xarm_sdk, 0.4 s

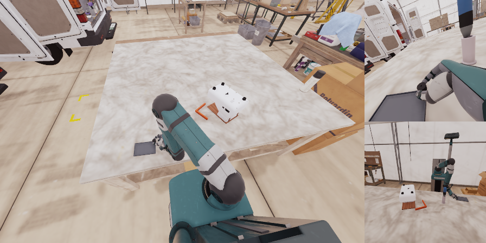R 442 285 29, 25 83 -50, 96 -29 0, 11, tips 15 28 124, 16 65 125, 7 44 66. Base. Camera 13 161 800, 59 -10 -80, -17 -99 0
arm.set_servo_cartesian([441.5, 284.6, 29.4, -179.9, -59.7, 73.3])
arm.set_gripper_position(99)
arm.move_thumb(15.2, 28.2, 124.0)
arm.move_index(15.6, 64.6, 125.3)
arm.move_middle(6.8, 44.2, 66.1)
base.move(0.0, 0.0, 0.0)

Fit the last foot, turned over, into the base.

arm.set_servo_cartesian([451.9, 284.6, 42.3, -181.4, -40.3, 82.6])
arm.set_gripper_position(0)
arm.move_thumb(15.4, 32.9, 123.1)
arm.move_index(16.1, 59.9, 124.3)
arm.move_middle(6.7, 44.1, 66.8)
